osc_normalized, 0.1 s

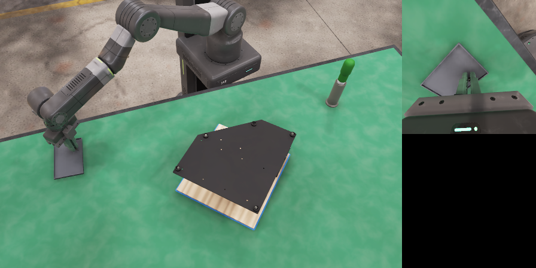R 175 -707 16, 9 6 -99, -53 85 1, 6. Camera 996 -699 1057, -49 31 -81, 53 85 0

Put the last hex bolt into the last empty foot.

[-0.004, 0.003, 0.037, 0.000, 0.000, 0.000, 0.91]
